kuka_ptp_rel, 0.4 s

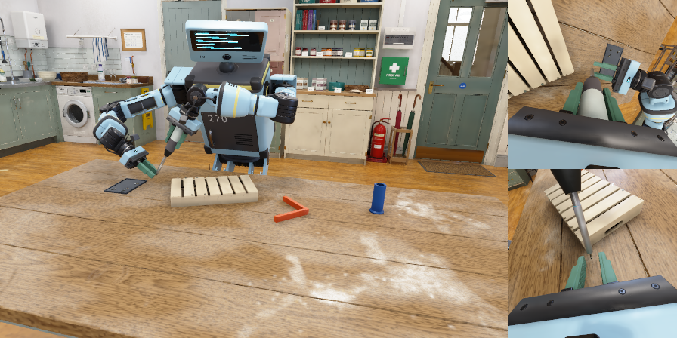R joints 88 57 -72 98 121 -56 110, 500 -182 63, -1 79 -61, 100 1 0, 25. L joints 116 14 -80 91 94 -69 76, 501 -90 194, -1 -51 -86, 1 -86 51, 35. Torso joints 370. Base. Camera 1623 489 491, -93 -22 -31, -24 97 2

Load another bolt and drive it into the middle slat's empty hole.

R: PTP_REL {A1 5.57, A2 0.62, A3 -1.30, A4 -0.48, A5 -7.95, A6 -6.91, A7 -0.85}
R: GRIP(6.9)
L: PTP_REL {A1 3.68, A2 3.10, A3 0.37, A4 -1.54, A5 3.39, A6 -7.89, A7 -3.45}
L: GRIP(25.4)
